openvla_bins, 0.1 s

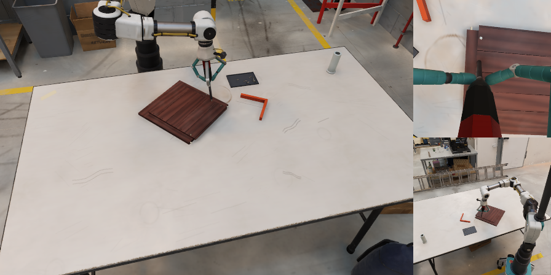R 12 -233 1413, 8 73 68, -88 38 -30, 18, tips 0 -16 166, 10 6 166, -15 9 167. Base. Camera 1783, 1 -66 -76

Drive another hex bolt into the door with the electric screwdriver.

130 128 127 132 124 131 3 128 128 128 128 128 128 128 128 128 128 128 128
